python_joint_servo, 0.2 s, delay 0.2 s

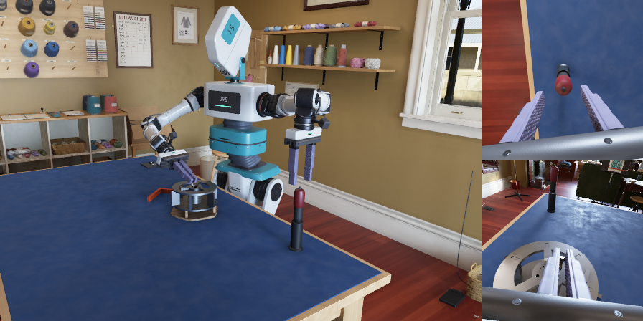R joints 61 22 -79 86 -74 32 -48, 490 148 145, 9 90 -42, 100 -10 0, 11. L joints 113 67 -108 51 95 -98 66, 459 622 247, 0 0 -100, 99 -12 0, 66. Torso joints 349. Base. Camera 1505 1232 622, -75 -61 -26, -64 77 3
right.servo_j([1.064, 0.389, -1.373, 1.503, -1.296, 0.550, -0.835])
right.gripper.move(0.011)
left.servo_j([1.977, 1.165, -1.892, 0.891, 1.663, -1.711, 1.153])
left.gripper.move(0.066)
torso.move(0.349)
base.move(0.000, 0.000, 0.000)

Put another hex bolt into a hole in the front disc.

right.servo_j([1.046, 0.377, -1.369, 1.480, -1.290, 0.550, -0.863])
right.gripper.move(0.000)
left.servo_j([1.976, 1.164, -1.892, 0.889, 1.663, -1.710, 1.153])
